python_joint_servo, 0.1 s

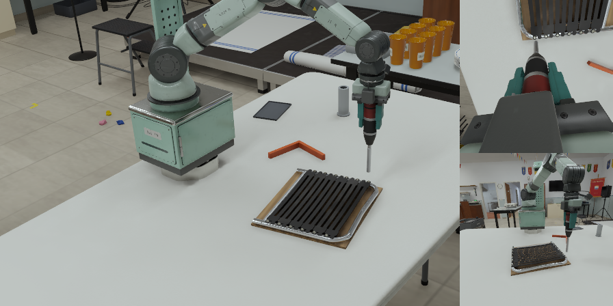R joints -42 53 -30 76 28 59 80, 535 216 211, 0 0 -100, -95 -30 0, 37. Camera 1361 -1194 1006, -62 63 -47, 74 67 -8
arm.servo_j([-0.727, 0.924, -0.524, 1.321, 0.486, 1.023, 1.390])
arm.gripper.move(0.037)

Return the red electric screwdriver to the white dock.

arm.servo_j([-0.773, 0.866, -0.532, 1.318, 0.454, 1.077, 1.404])
arm.gripper.move(0.000)
